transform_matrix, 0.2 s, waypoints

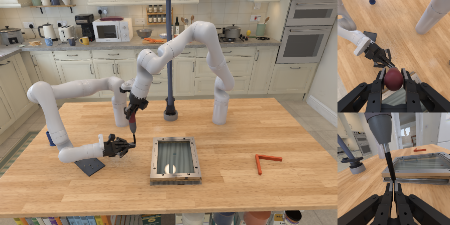R 383 -220 75, -32 94 -12, 94 30 -20, 2. L 379 -197 271, -23 -37 -90, -86 52 0, 34. Camera 1246 -21 798, -86 1 -52, 2 100 -2
right matrix: 0.148 0.935 -0.322 0.383 0.176 0.296 0.939 -0.220 0.973 -0.195 -0.120 0.075; gripper: 0.002
left matrix: -0.464 -0.855 -0.229 0.379 -0.771 0.518 -0.371 -0.197 0.436 0.004 -0.900 0.271; gripper: 0.034

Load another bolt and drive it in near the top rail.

right matrix: 0.116 0.970 -0.215 0.380 0.143 0.198 0.970 -0.220 0.983 -0.143 -0.116 0.076; gripper: 0.000
left matrix: -0.334 -0.929 -0.161 0.379 -0.842 0.371 -0.392 -0.197 0.424 0.004 -0.906 0.271; gripper: 0.000
